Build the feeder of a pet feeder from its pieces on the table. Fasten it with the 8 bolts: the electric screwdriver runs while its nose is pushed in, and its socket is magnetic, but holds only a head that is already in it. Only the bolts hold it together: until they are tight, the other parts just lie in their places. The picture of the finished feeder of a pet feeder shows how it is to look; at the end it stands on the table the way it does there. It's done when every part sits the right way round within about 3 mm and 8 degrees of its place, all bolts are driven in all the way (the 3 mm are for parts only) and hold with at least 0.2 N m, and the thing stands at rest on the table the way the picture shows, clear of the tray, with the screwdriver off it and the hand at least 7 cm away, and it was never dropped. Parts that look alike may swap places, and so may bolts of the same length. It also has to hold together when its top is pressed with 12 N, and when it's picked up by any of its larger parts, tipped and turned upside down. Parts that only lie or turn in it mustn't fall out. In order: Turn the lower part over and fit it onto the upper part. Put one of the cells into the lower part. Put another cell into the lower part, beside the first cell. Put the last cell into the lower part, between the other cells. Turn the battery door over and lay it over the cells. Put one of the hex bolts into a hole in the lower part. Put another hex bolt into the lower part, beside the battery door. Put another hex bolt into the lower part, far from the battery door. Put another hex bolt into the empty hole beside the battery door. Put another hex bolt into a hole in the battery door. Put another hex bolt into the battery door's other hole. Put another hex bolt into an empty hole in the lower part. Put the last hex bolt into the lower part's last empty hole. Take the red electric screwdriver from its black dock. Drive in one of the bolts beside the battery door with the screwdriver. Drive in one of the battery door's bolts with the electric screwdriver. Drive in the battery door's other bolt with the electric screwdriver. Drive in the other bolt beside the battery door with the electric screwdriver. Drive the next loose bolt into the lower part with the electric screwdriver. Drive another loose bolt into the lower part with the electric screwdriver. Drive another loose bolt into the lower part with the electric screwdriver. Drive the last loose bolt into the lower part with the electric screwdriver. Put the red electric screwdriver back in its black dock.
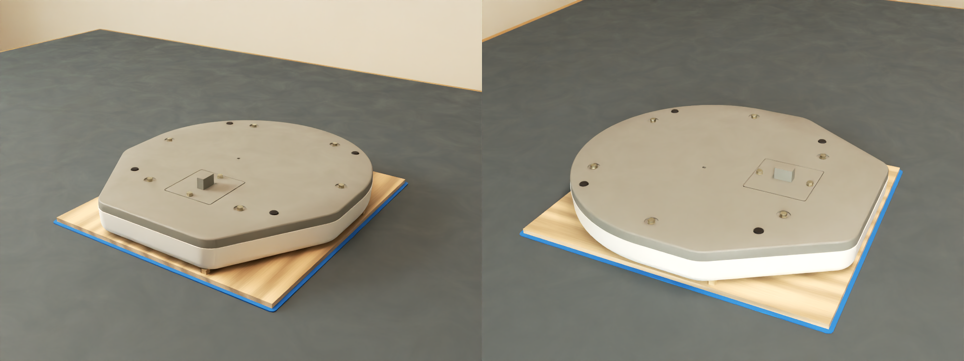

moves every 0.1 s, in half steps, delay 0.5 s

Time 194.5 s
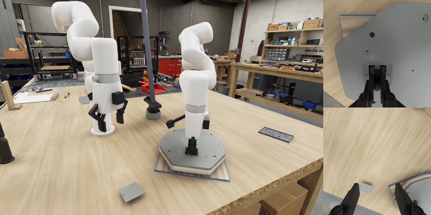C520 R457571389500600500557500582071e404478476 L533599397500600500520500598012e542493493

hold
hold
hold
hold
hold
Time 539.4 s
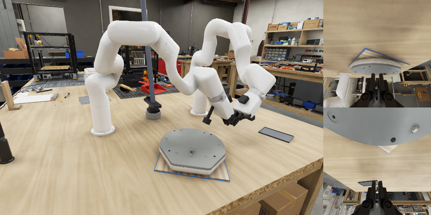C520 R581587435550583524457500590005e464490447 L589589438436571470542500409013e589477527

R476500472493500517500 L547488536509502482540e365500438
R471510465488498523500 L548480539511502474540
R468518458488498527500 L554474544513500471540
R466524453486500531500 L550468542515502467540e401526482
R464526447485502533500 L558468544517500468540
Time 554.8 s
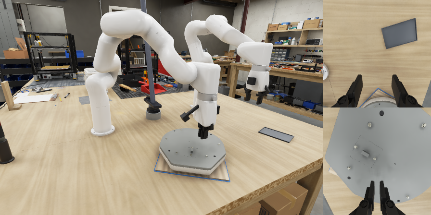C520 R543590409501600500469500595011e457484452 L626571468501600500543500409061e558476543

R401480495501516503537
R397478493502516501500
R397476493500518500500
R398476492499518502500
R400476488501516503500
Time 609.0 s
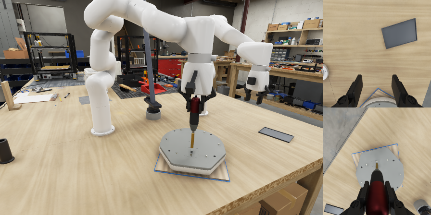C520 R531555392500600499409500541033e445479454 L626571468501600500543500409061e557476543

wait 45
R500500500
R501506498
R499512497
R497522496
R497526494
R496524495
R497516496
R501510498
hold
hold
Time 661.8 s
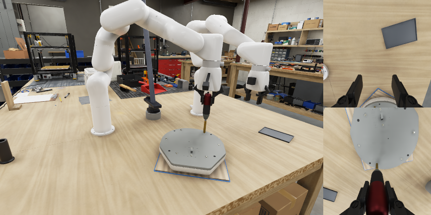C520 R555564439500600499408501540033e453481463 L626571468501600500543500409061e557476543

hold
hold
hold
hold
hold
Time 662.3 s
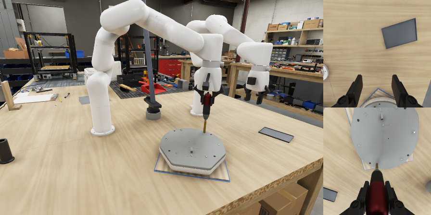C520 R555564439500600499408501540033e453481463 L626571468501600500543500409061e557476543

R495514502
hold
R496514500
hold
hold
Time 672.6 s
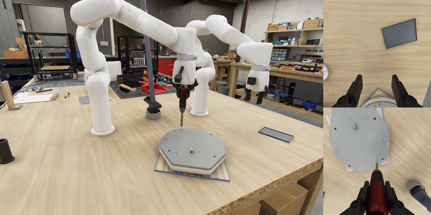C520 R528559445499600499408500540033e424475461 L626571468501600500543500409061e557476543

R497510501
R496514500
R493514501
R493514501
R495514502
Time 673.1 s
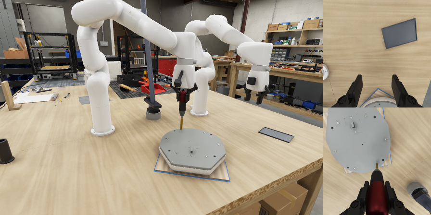C520 R527563445500600499408500540033e425475461 L626571468501600500543500409061e557476543

R495514502
hold
R495510502
hold
R495512502
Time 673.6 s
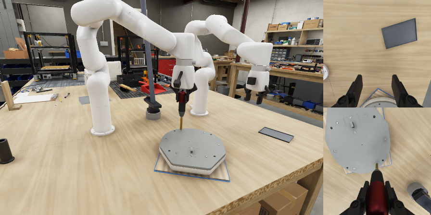C520 R527564445500600499408500540033e425475461 L626571468501600500543500409061e557476543

hold
hold
R496512500
hold
hold
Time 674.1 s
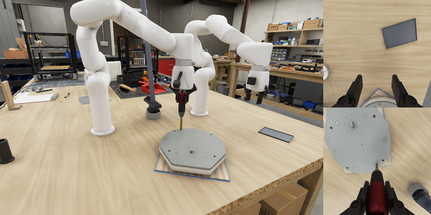C520 R527564445501600498408501540033e424475461 L626571468501600500543500409061e557476543

hold
hold
hold
R495512502
hold
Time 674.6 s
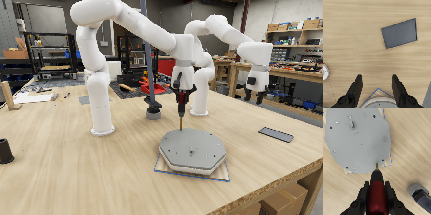C520 R527564445501600499408501540033e424475461 L626571468501600500543500409061e557476543

R496512503
hold
hold
R496512500
hold
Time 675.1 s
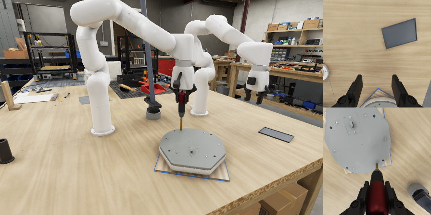C520 R527564445501600498408501540033e424475461 L626571468501600500543500409061e557476543

hold
R495512502
hold
R495512502
hold
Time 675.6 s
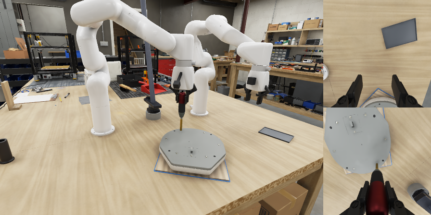C520 R527565445501600498408501540033e424475461 L626571468501600500543500409061e557476543

hold
hold
R496512500
hold
R495514502
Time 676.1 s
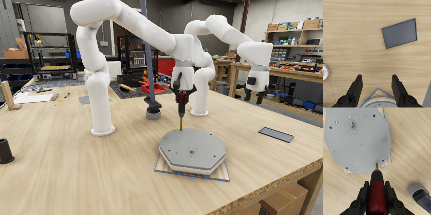C520 R527565445501600498408501540033e424475461 L626571468501600500543500409061e557476543

R493514501
hold
hold
hold
hold
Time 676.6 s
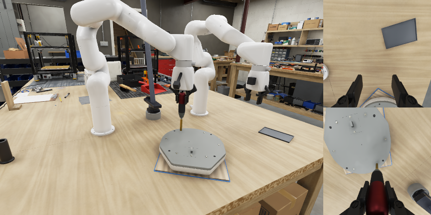C520 R527565445501600499408501540033e425475461 L626571468501600500543500409061e557476543

hold
hold
hold
hold
hold
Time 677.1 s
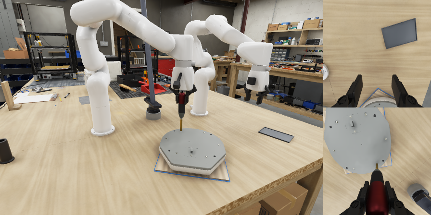C520 R527565445501600498408501539033e424475461 L626571468501600500543500409061e557476543

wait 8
R495512502
R496510503
R497506501
R499504502
R500498500
R502492501
R499484497
R497470494
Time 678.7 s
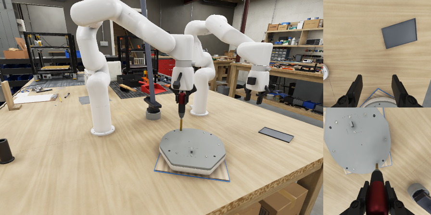C520 R527565445501600498408501540033e424475461 L626571468501600500543500409061e557476543

R489462483
R477470470
R460478452e460502486
R444482439500500500500
R439486436
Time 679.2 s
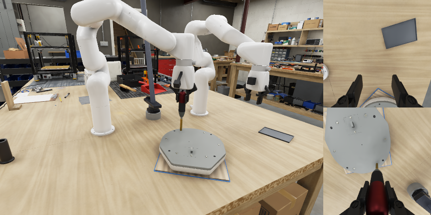C520 R527563445500600498408500540033e425475461 L626571468501600500543500409061e557476543

R446490440
R456492450
R470494466
R484496483
hold
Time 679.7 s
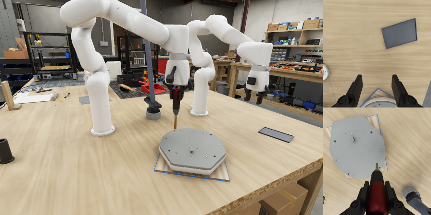C520 R517557433500600499408500540033e416475459 L626571468501600500543500409061e557476543

hold
hold
hold
R500498500
hold
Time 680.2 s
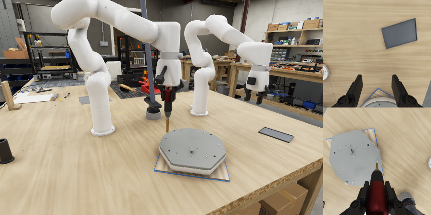C520 R509556424499600499408500540033e409476458 L626571468501600500543500409061e557476543

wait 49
R500500500
R498508499
R497518496
R497526494
R497526496
R498522499
R498514499
R498510499
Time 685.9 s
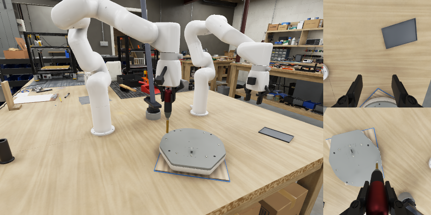C520 R508557424499600498408500540033e409476458 L626571468501600500543500409061e557476543

R498506499
R497506501
R497504501
R496508503
R495510502
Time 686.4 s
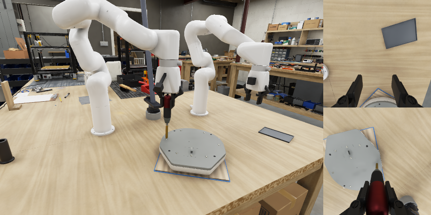C520 R508563423499600498408500540033e410475458 L626571468501600500543500409061e557476543

R495510502499500502500
hold
hold
R495510502
hold
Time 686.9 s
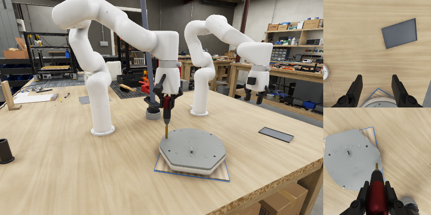C520 R508563423500600498408501540033e410476458 L626571468501600500543500409061e557476543

hold
R496510503
hold
hold
R496510500
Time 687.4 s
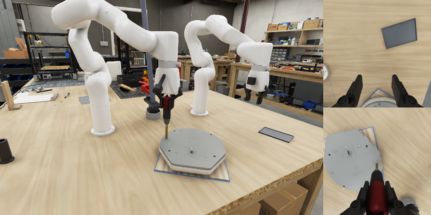C520 R507564423500600498408501540033e410476458 L626571468501600500543500409061e557476543

hold
R496512500
hold
hold
hold
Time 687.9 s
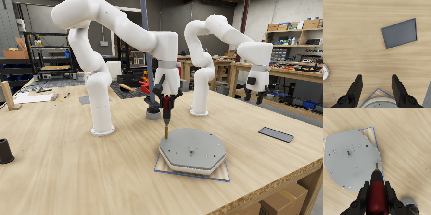C520 R507564423500600498408501540033e410476458 L626571468501600500543500409061e557476543

R495510502
hold
hold
R495512502
hold
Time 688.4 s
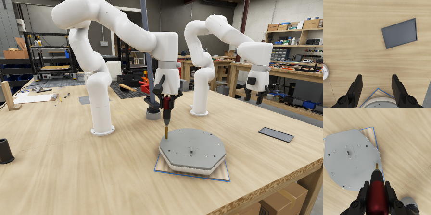C520 R507564423500600498408501540033e410476458 L626571468501600500543500409061e557476543

hold
hold
R496510500
hold
R496512500
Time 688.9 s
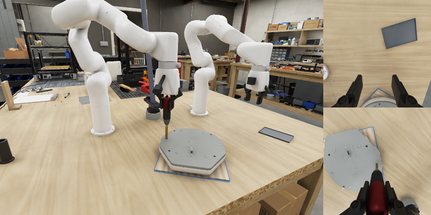C520 R507564423500600498408501540033e410476458 L626571468501600500543500409061e557476543

hold
R495512502
hold
R493512501
R495512502
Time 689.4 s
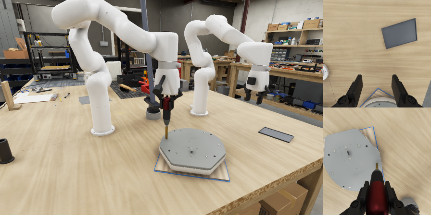C520 R507564423500600498408501540033e410476458 L626571468501600500543500409061e557476543

hold
hold
hold
hold
hold
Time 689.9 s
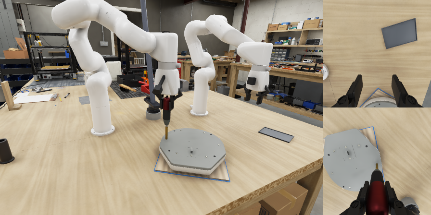C520 R507565423501600498408501540033e410476458 L626571468501600500543500409061e557476543

hold
hold
hold
hold
hold
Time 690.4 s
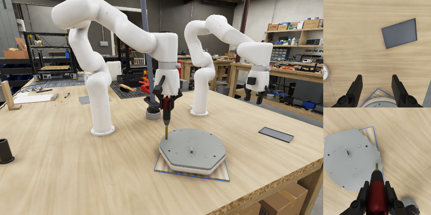C520 R507565423500600498408501540033e410476458 L626571468501600500543500409061e557476543

hold
hold
hold
hold
hold
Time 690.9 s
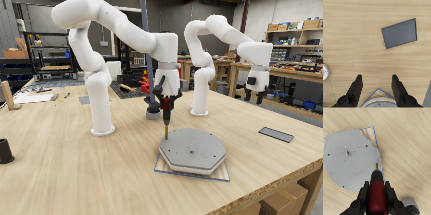C520 R507565423500600498408501539033e410476458 L626571468501600500543500409061e557476543

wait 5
R497506501
R497502501
R500498500
R500494500
R500484500
R492472498499502502500
R484464496499506502500e478504495
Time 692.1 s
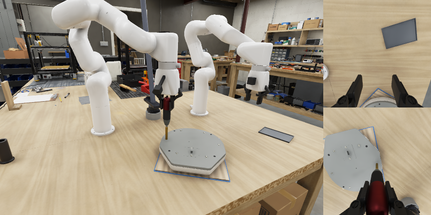C520 R507565423500600498408501540033e410476458 L626571468501600500543500409061e557476543

R463468494500514500500
R443474493502520501500
R422482484502528501500
R411488476500534500500
R413488463500536500500e434526522
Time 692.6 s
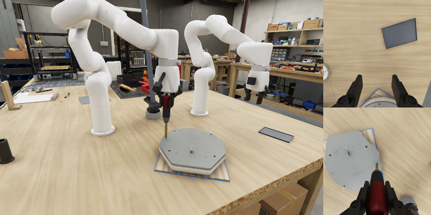C520 R506561423499600498409500541033e409476459 L626571468501600500543500409061e557476543

R421486452500538500500
R428484444502538501500
R429486442500536500500
R425486440499534502500e481512524
R420490442499534502500
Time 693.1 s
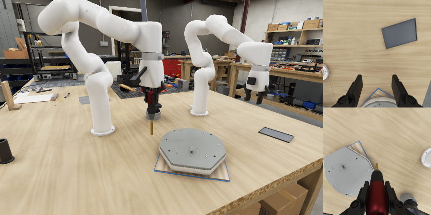C520 R489556419499600498421500561033e394480461 L626571468501600500543500409061e557476543

R415490442500534500500
R413490445500530500500e486512527
R406488451500530500500
R403490460500528500500
R398490467500526500500e485516533
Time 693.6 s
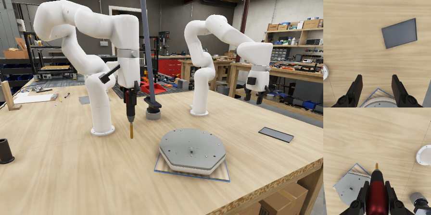C520 R469553404498600499445500584033e385484468 L626571468501600500543500409061e557476543

R397490473499526502500
R397490482499526502500e489518535
R395488490500528500500
R393488498500528500500
R393488505500528500500e496520543
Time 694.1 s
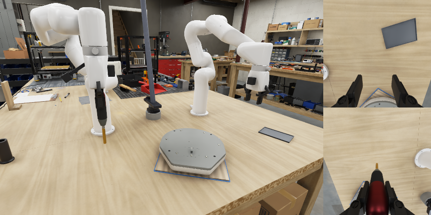C520 R445551391499600499470500595033e381487476 L626571468501600500543500409061e557476543

R394490512502528501500
R393490518502530501500
R398490526500532500500e506520544
R402488532499534502500
R404488536500534500500
